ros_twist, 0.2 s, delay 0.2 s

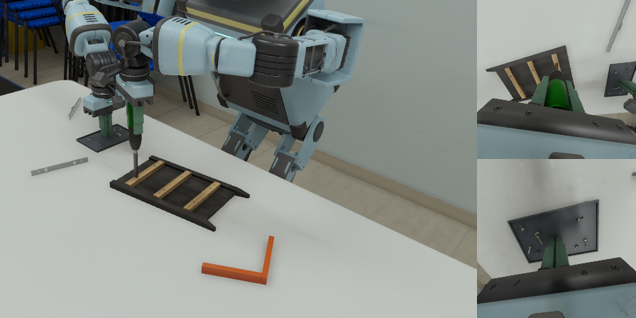R 420 -235 775, 0 0 -100, 100 0 0, 2. L 525 15 926, 1 0 -100, -34 -94 -1, 31. Base. Camera 1222 830 1461, -70 -51 -50, -62 78 8

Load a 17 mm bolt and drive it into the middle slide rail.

right_twist: {linear: {x: 0.002, y: 0.000, z: 0.020}, angular: {x: 0.00, y: 0.00, z: 0.00}}
right_gripper: {position: 0.000}
left_twist: {linear: {x: 0.000, y: 0.000, z: 0.000}, angular: {x: 0.00, y: 0.00, z: 0.00}}
left_gripper: {position: 0.000}
cmd_vel: {linear: {x: 0.000, y: 0.000}, angular: {z: 0.00}}
